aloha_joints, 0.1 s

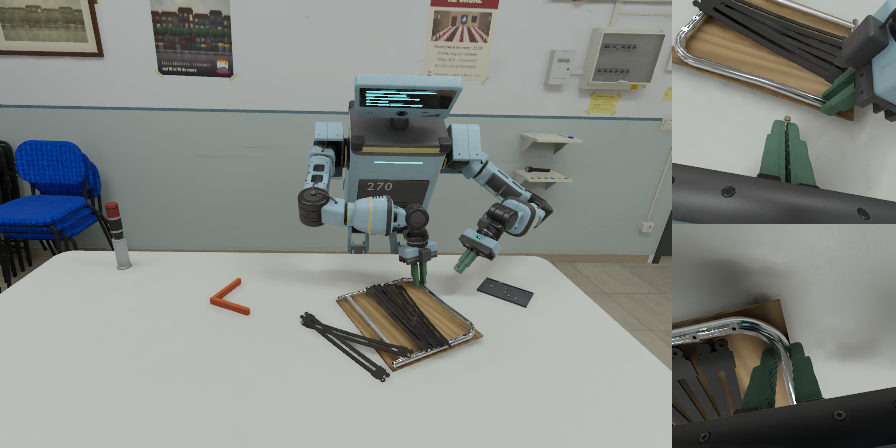R joints 101 12 -88 98 -116 83 -118, 469 39 36, 14 12 -98, -41 91 6, 16. L joints 61 52 -41 122 -109 57 -11, 489 149 93, 35 -65 -67, -87 -49 2, 2. Torso joints 377. Base. Camera 1504 -263 654, -92 3 -38, 3 100 2
[1.073, 0.913, -0.717, 2.122, -1.905, 0.999, -0.190, 0.01, 1.770, 0.207, -1.541, 1.710, -2.018, 1.440, -2.056, 0.14, 0.377, 0.000, 0.000, 0.000]

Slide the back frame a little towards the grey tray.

[1.072, 0.914, -0.717, 2.123, -1.904, 0.998, -0.190, 0.00, 1.767, 0.188, -1.555, 1.721, -2.035, 1.448, -2.033, 0.00, 0.377, 0.000, 0.000, 0.001]
